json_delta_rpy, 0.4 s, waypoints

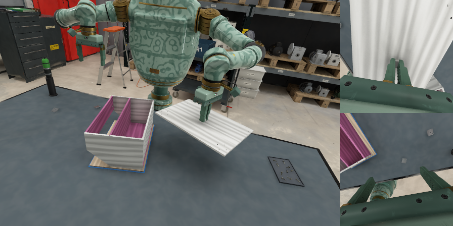R 363 -241 293, 0 0 -100, 0 -100 0, 110. L 507 336 214, 0 0 -100, 88 -47 0, 7. Base. Camera 1128 355 574, -84 -20 -51, -29 95 10

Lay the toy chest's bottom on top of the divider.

{"right": {"position": {"x": -0.2, "y": -0.1, "z": 0.1}}, "left": {"position": {"x": 8.0, "y": -150.7, "z": 75.8}, "rotation": {"roll": -0.2, "pitch": 0.0, "yaw": -21.5}, "grip": 0.00}, "base": {"forward": 0.0, "left": -0.1, "turn_left": 0.0}}
